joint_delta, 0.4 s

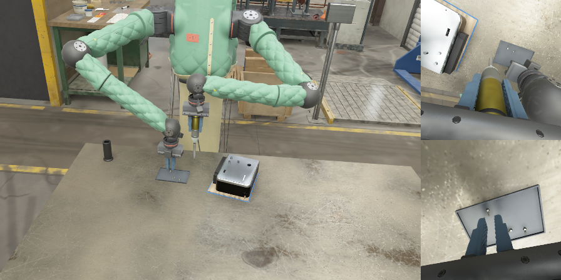R joints 87 31 -126 110 -109 56 -83, 623 -95 38, 0 0 -100, 18 98 0, 14. L joints 67 32 -76 116 72 -99 80, 645 16 265, 0 0 -100, -1 -100 0, 34. Torso joints 800. Base. Camera 2036 102 1041, -86 -1 -51, -4 100 5

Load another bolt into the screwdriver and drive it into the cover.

R495501500496498498507495 L500500500500501499500466
